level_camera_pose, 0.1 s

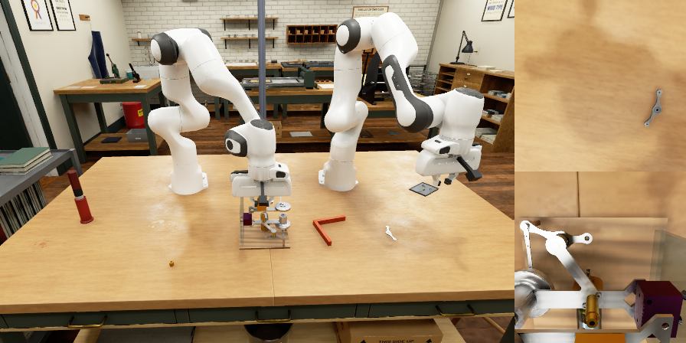R 9 537 864, -1 100 0, -100 -1 -3, 30. L 588 444 834, 0 100 0, -98 0 -19, 28. Camera 674, -1 43 90, 100 1 0
R502634466499600500400499497030 L647611459500600500402500481028

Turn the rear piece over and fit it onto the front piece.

R502635466500600500400500497000
